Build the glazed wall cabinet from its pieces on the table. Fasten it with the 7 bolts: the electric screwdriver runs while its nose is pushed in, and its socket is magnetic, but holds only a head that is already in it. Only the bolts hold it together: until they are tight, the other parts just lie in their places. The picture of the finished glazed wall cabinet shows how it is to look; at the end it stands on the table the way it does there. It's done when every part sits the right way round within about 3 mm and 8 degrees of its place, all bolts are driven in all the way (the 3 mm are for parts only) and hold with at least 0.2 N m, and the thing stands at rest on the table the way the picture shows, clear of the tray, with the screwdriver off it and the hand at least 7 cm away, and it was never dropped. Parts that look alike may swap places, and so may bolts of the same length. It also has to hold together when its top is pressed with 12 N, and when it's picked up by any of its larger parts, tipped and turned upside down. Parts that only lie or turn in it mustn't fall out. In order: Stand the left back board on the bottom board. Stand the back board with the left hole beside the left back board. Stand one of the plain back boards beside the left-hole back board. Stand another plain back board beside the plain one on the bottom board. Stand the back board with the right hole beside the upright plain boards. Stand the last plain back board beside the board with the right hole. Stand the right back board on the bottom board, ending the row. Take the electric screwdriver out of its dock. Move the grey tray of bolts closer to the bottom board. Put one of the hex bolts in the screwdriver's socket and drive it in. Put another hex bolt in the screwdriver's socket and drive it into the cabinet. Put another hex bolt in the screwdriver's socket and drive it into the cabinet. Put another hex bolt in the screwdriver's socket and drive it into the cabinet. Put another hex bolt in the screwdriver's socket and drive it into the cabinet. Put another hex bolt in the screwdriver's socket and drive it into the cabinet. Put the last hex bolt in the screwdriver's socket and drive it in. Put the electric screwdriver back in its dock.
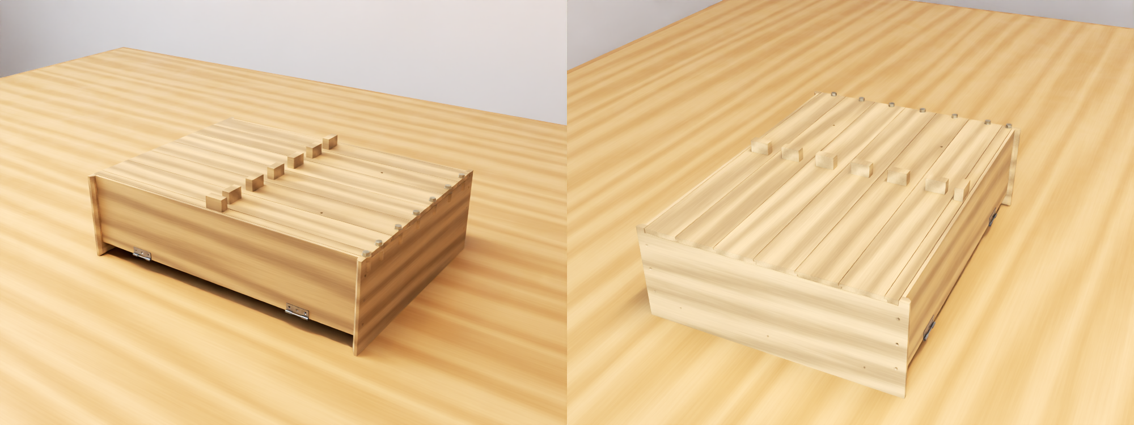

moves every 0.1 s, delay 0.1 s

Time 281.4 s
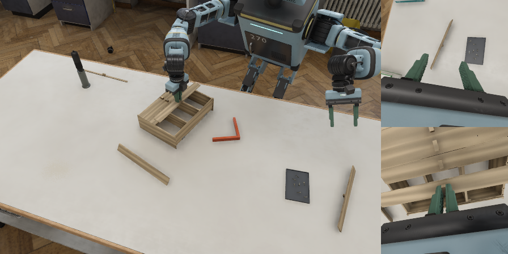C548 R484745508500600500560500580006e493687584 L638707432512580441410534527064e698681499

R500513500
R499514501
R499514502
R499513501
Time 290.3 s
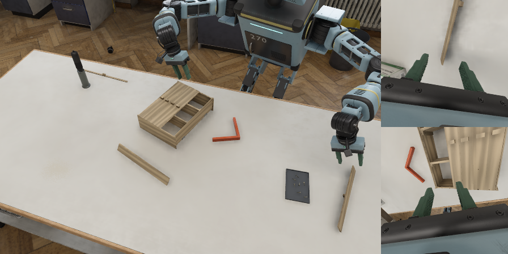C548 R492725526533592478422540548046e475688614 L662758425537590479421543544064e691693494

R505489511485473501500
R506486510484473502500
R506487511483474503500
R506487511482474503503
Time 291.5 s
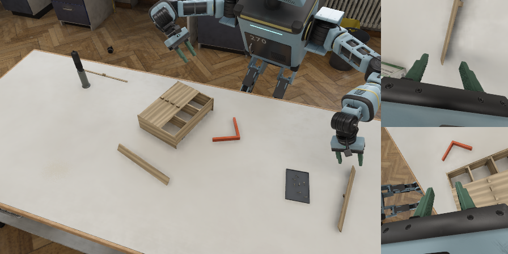C548 R500708540556574463435512425044e470696632 L662758425538590479422543544064e691695494

R502496503493493502500 Le499496500
R501497502496495501500e500500503
R500498501497497500500
R500502501
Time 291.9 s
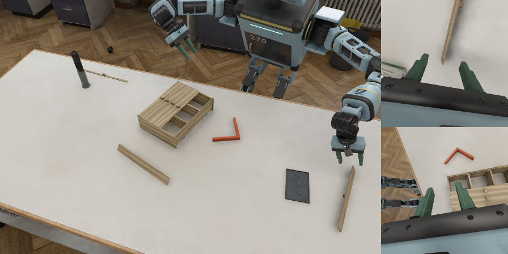C548 R501706542559571461444501417044e470695635 L662757425537590478421543544064e691694494

hold
hold
hold
hold
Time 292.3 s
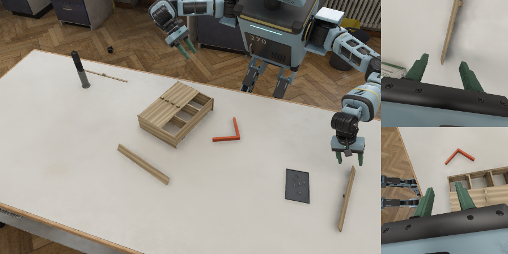C548 R501706542559570461445500417044e470696635 L662758425538590479422543544064e691694494

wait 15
L501503500500500500490
L504508499
L507515497500500500472
L509521496
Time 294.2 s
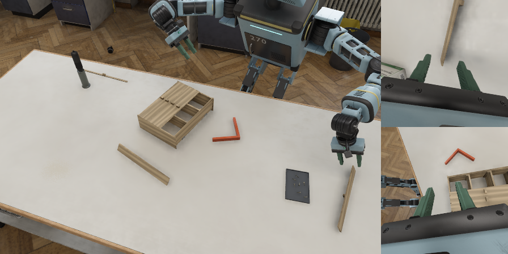C548 R501706542559571461445500417044e470696635 L663760425538590479422543545047e691695494

L509523495500500500485e497505499
L508521495
L507518496500500500500
L506516497
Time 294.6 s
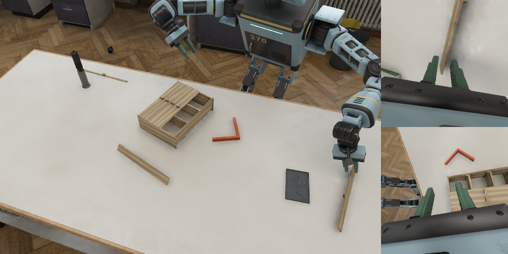C548 R501706542559571461445500417044e470695635 L667769423538590479422543545025e690697494

L504511497
L504507499
L503505499500500500503
L501503499
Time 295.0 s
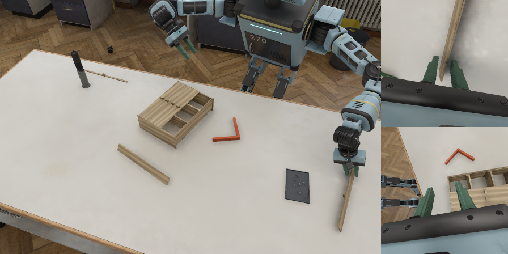C548 R501706542559571461445500417044e470695635 L669774422538590479422543545025e690700493

L500502499
hold
L500500500500500500503
L500500500500500500497
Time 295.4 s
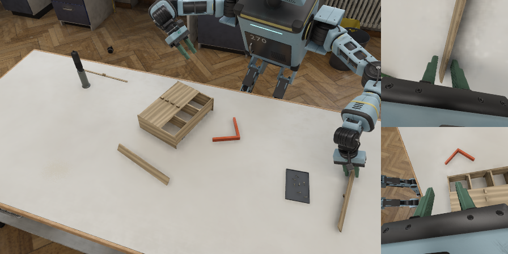C548 R501706542559571461445500417044e470695635 L669775422538590479422543545028e689700493

hold
hold
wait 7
L500500500500500500486
hold
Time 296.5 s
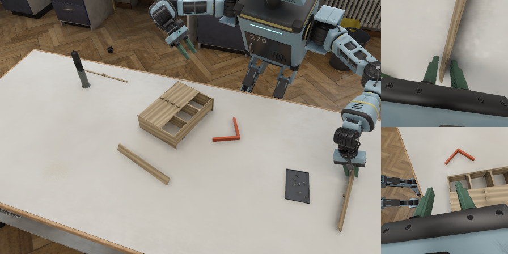C548 R501706542559571461445500417044e470695635 L669775422538590479422543545024e689700493

L500499500
hold
hold
L500500500500500500490
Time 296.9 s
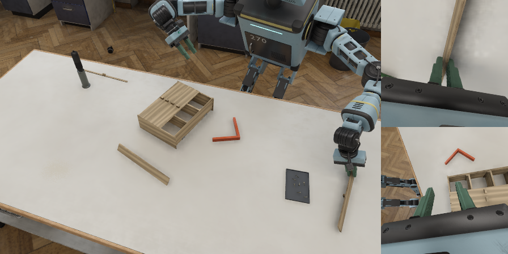C548 R501706542559571461445500417044e470695635 L669774422538590479422543545010e689700493

hold
L499500500
hold
hold
L500500500
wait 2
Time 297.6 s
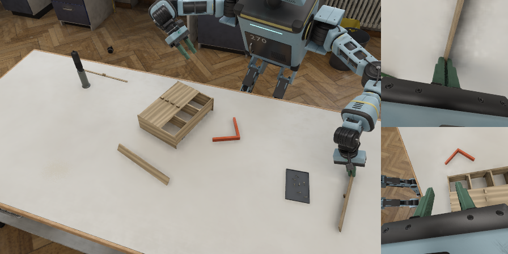C548 R501706542559571461445500417044e470695635 L669774422538590479422543545003e689700493

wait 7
L500499500
L500495500
L499488500
L498479501
L496472503500500501500
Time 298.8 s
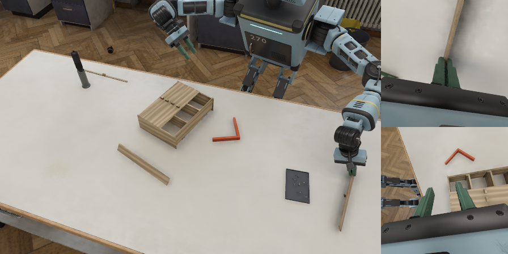C548 R501706542559571461445500417044e470695635 L669772422538590479422543545003e690699493

L487471510502500503500
L477473519505500506500
L469477527507500509500e506489503
L464482532508500511500
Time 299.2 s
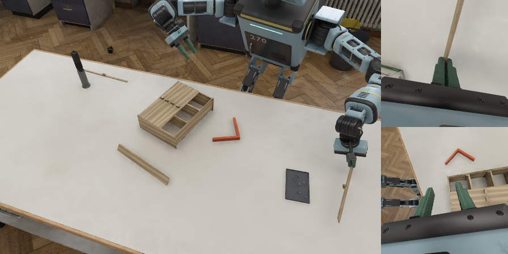C548 R501706542559571461445500417044e470695635 L663760426533593482420538546003e693695495

L462485536508500512500
L461485538508501512500
L461484538509501513500e503495502
Re500502499 L461484536509500513500
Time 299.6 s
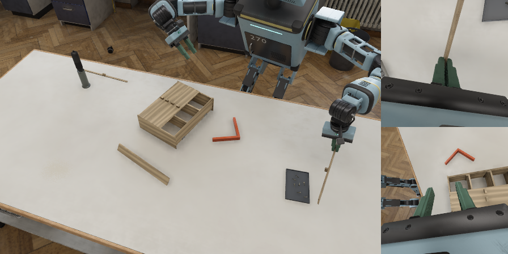C548 R501706542559571461445500417044e470696635 L647752441517598492415518550003e696693496

L461484535509500513500e499495500
Re500503498 L461484536509501512500
L459481536508501513500e497494499
Re499504498 L460486538509500512500
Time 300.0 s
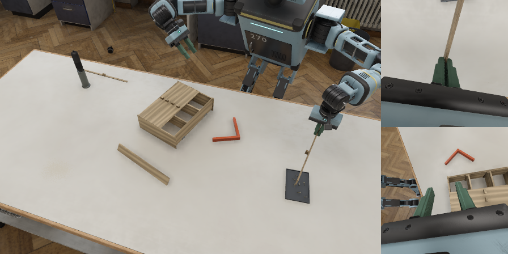C548 R501705542559570460445499417044e470695635 L630744456498600504414496552003e696691496

L459481537508500513500e496496498
L461483538508501513500
L459478536508500514500
L460482537509500512500e491498496
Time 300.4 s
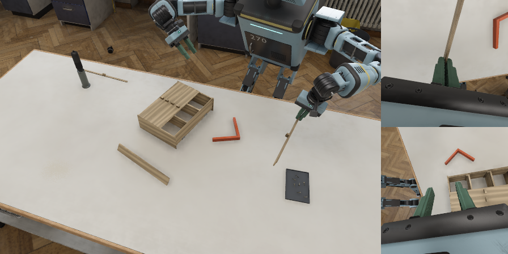C548 R501705542559570461445500417044e470695635 L612737473480597516418474551003e694690495

Re500503498 L459481536508501513500
R501500499 L461482536508501513500
R506498494501500502500 L462482536508500513500e490500496
R513494486502500503500 L461481534508500513500
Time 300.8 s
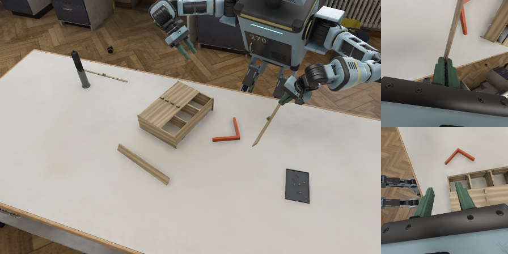C548 R501706542559571461445500417044e470696635 L595729489463589528425454547003e690690493

R521493477503500504500 L461481533508500513500
R527493470504500506500 L462482533508500513500e485502495
R530490467504501507500 L463481534507500513500
R530490467504501506500 L463481535507500513500e483501495
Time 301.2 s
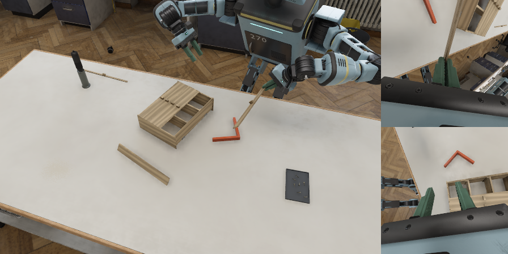C548 R509703532554576464445500417044e472692623 L578721504447576538435435540003e683690491

R530491467504500506500 L464482535507500513500
R530489468504500506500 L465482532507500512500
R526490472503500506500 L471484527506500510500e481502496
R520493478502500505500 L477487522505500509500
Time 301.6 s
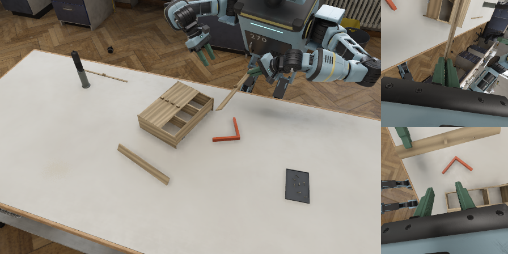C548 R523699518547583469445501417044e480684603 L562713519435561545449421533003e674691489

R514495485502500503500e514487482 L483491517503500507500
R510495490501501502500 L488495511502500504500
R507497493 L492497507501500503500
R505499495500500501500 L495498504501500502500
